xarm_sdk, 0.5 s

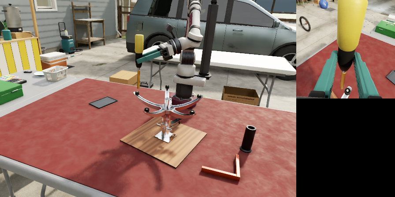R 428 -120 354, 50 -80 -34, -85 -53 0, 29. Camera 1217 218 557, -86 -32 -40, -36 93 3
arm.set_servo_cartesian([428.0, -119.9, 354.1, -179.8, -70.3, -58.3])
arm.set_gripper_position(313)

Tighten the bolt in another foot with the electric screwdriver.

arm.set_servo_cartesian([426.4, -121.1, 344.3, -180.0, -70.2, -58.2])
arm.set_gripper_position(0)
